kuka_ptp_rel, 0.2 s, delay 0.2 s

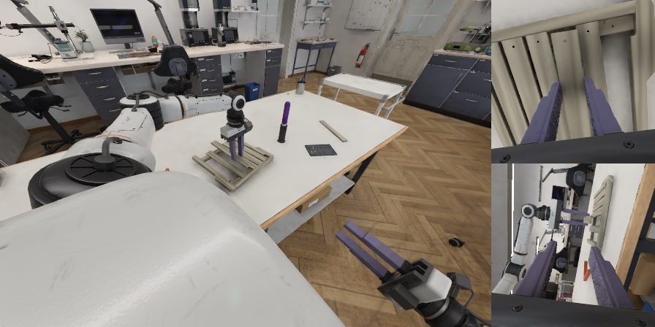R joints 54 32 -86 82 -5 41 -31, 450 81 900, 0 100 0, 0 0 -100, 46. L joints 63 77 -70 75 86 -82 97, 425 576 836, 0 0 -100, -98 -17 0, 33. Torso joints 346. Base. Head 55 42. Camera 118 69 1322, 43 61 -67, 82 -57 0

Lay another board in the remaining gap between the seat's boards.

L: PTP_REL {A1 0.07, A2 -0.13, A3 0.04, A4 -0.30, A5 -0.05, A6 -0.10, A7 0.38}
L: GRIP(26.9)
